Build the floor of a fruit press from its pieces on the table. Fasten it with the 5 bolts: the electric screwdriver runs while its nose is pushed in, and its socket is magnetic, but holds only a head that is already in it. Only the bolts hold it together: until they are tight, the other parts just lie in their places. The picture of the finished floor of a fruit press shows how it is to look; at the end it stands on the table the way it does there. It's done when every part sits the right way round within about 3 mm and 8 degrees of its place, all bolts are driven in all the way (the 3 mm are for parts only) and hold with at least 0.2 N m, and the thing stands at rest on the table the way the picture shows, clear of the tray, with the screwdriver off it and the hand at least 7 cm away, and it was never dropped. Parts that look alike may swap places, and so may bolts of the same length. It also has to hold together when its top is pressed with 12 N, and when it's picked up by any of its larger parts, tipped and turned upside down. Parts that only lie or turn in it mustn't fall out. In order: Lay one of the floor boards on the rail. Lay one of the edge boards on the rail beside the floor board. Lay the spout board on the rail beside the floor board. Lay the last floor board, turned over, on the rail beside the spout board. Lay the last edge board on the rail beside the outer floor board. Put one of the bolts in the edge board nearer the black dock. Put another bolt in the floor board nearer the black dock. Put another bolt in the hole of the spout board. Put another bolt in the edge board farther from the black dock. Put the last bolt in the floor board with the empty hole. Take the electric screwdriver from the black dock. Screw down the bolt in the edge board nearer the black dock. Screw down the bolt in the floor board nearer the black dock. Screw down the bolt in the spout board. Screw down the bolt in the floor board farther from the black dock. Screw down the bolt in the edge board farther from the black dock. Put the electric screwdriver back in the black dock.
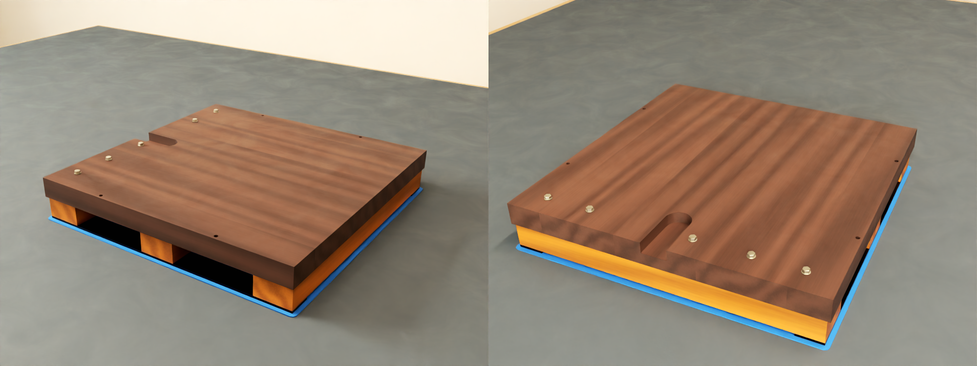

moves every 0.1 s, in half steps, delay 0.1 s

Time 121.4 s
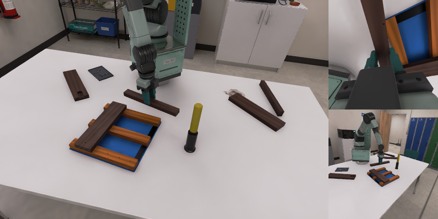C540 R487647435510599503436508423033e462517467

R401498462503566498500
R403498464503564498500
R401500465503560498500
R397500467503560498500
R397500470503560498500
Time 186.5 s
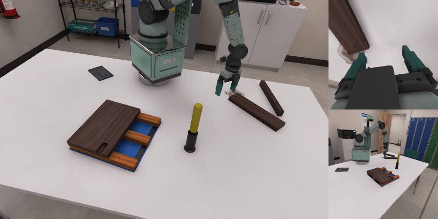C540 R593655474499600499415499448092e549528479

R571500536502486499500e527530502
R556502526499488498500e520528497
R539502518499492498500
R521500511
hold
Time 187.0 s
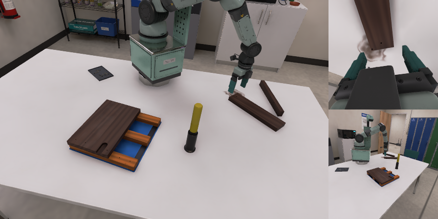C540 R607655481500600500420500441092e554534479

hold
hold
hold
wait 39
R502506499e497510488
R502514499500500500497
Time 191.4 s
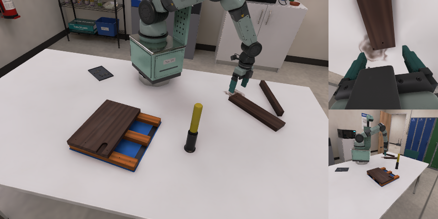C540 R607655481500600500420500441092e554535478

R499530498
R499546498e512538488
R500552500500500500497
R501552502e512542488
R501542502500500500497
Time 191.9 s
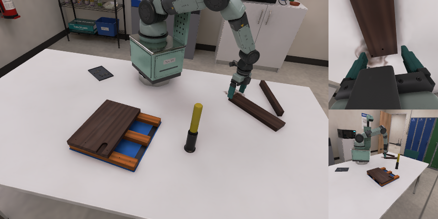C540 R607667481500600500420500441087e557545476

R499526498
R500514500500500500497
hold
hold
R500498500500500500497
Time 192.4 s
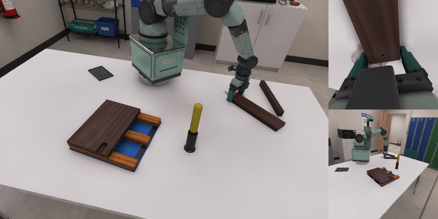C540 R607671481500600500419500441081e558548475

hold
R500500500500500500497
hold
R500500500500500500497
hold
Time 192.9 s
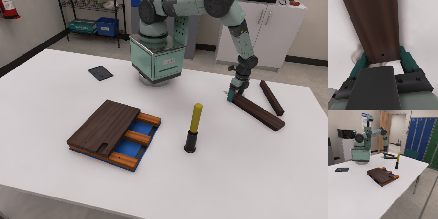C540 R607671481499600500419499441073e558547475

R500500500500500500497
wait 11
Re492508486
Re482516471
Re477522467
Re476526465
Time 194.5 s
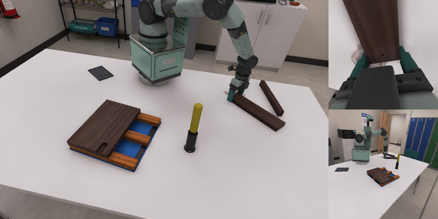C540 R607671481500600500419500441073e555550470

R500494500
R500484500e487496490
R500466500499500498500
R498444501
R496424505496500498500
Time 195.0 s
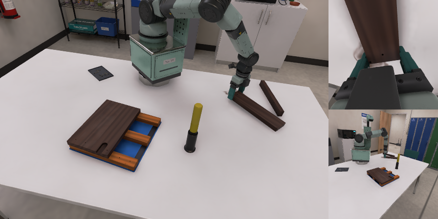C540 R607664481500600499419500441073e550547468

R495410510492500495500
R494406513491500494500
R492404514490500492500e467420527
R493398511488500491500
R494398509486500492500
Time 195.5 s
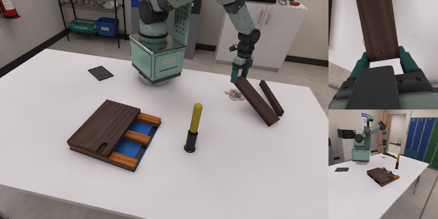C540 R605637484507599491419500441073e542525475

R501400502485500491500
R507404489487500490500e458446523
R522414470490498492500
R533426451492500495500
R545436439495500496500
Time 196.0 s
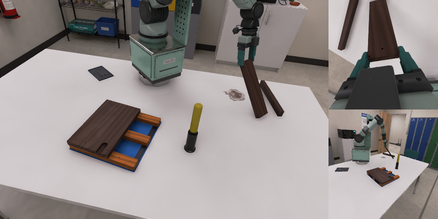C540 R609613479514597480419500441073e532512480

R550448436
R544456442
R536460455
R522470468
R514478480
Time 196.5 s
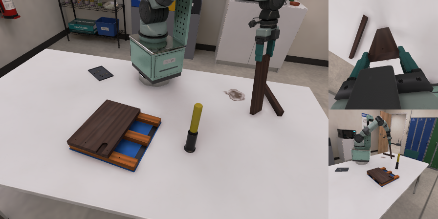C540 R620601465515597480420500441073e534516477

R507486489497500499500
hold
hold
hold
hold
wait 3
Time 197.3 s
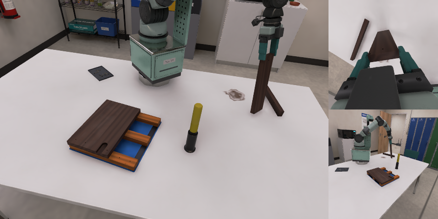C540 R620600464515597479420500441073e534516477

R500498500500504500492
R499498498502510499500
R499498498504522500500
R499498498508536502500
R500498500513550502500
R498498501514562501500
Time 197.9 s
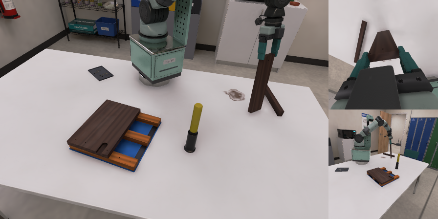C540 R620600463509598482408501460073e537517478

R498498501515570502500
R500496500517576501500
R496498493521574499500
R487500482526568496500
R476504465531556490500e465516454
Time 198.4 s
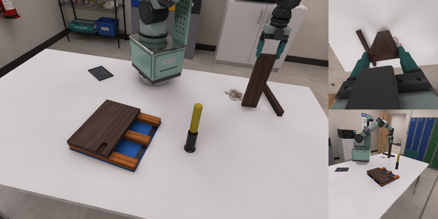C540 R619599462501600498404501526073e540521477

R466510445537548484500
R458520436539532479500
R454526437536514478500
R450534430527504483500
R451540424
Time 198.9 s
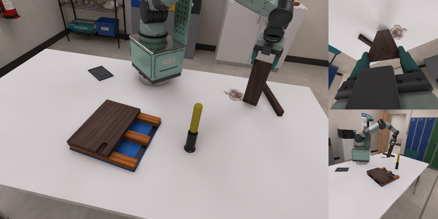C540 R609605447520594529417500555073e523530459

R448548419500500500500
R446552416493500504500e482540471
R445556419486500508500
R446560423481500512500
R449564428480500513500
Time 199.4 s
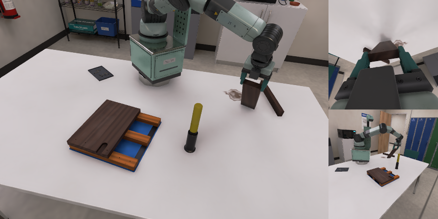C540 R595619425518595527417500555073e519539452

R453574431477500516500
R460582438477500516500
R461590444477498516500
R467592454478498514500e517544490
R471598461481500512500
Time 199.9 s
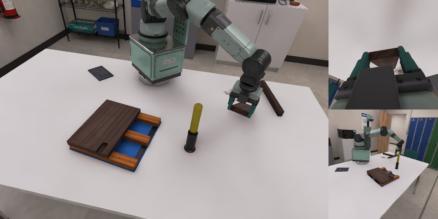C540 R583641408505600507417500555073e522549449

R480592472488500507500
R487588480493498504500
R493574488497498502500
R496562493
R498544497
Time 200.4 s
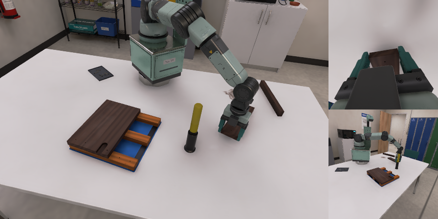C540 R579664402500600500417500556073e526564447

R499532498
R499518498
R500512500
R500514500500500500520
hold
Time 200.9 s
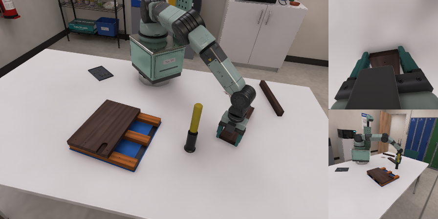C540 R579669402500600500417500556073e527567447

hold
R502504499
hold
hold
hold
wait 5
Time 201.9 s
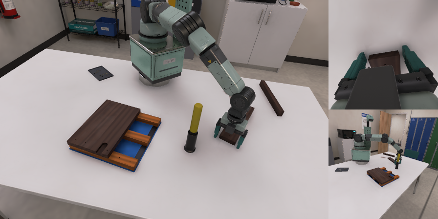C540 R579671402500600500417500556093e527568447

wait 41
R503498505
R508496514
R520490528
R531484547500500500496
R536484555
R536488555500500500495e517476513
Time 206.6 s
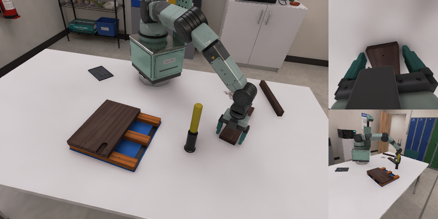C540 R584668410500600500417500556089e531562450

R532490548
R529492543
R526496538
R529498539503500501495
R529500539
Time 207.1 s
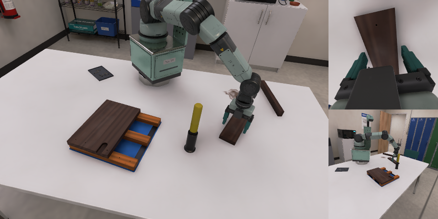C540 R592666422500600500417500556082e536558453

R527502540500500500500
R524502535
R518502526
R508502514
R503500505
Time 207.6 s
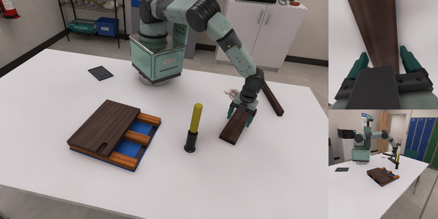C540 R598667431500600500417500556082e540556456

hold
R500500500500500500479
R500500500
hold
hold
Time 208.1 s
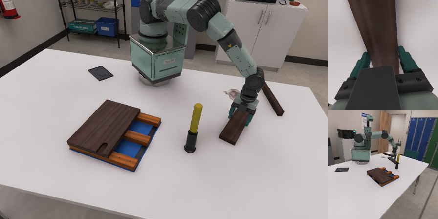C540 R598667431500600500417500556073e540556457

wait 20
R500490500
R501478502
R503456501
R503434501
R496418498
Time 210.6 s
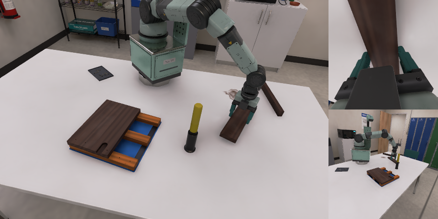C540 R599660431500600500417500556073e539550458

R490412495e470444504
R479406485500498500500
R466404476
R462404472500498500500
R460406469500496500500
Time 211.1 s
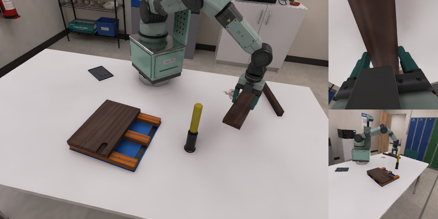C540 R593635427500600500416500555073e528534459

R456410466
R450412465501498502500
R445412464501496502500e450464507
R445418464
R439426462498496501500
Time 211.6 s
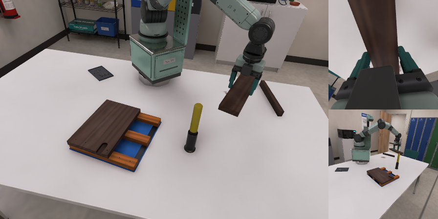C540 R579611418499600500414499552073e515522461

R434430461498496501500
R428434460501496502500
R421440459501496502500
R412450460501494502500e445484503
R410462464498494501500
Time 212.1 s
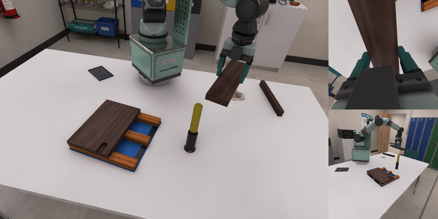C540 R560593407499600500412499548073e502516463

R399474466498496501500
R398488471501494502500
R398504476501494502500
R402520483501494502500
R402534485501494502500
